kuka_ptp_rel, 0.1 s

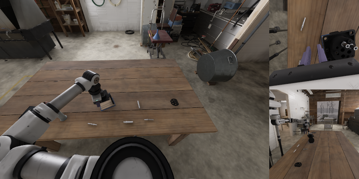R joints -85 88 91 116 97 95 36, 623 224 920, -4 12 -99, 92 38 1, 21. Torso joints 679. Base. Camera 249 -4 1468, 67 -3 -75, -5 -100 0

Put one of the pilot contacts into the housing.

PTP_REL {A1 -1.56, A2 -1.23, A3 -0.12, A4 0.82, A5 0.12, A6 -1.16, A7 -4.93}
GRIP(17.2)
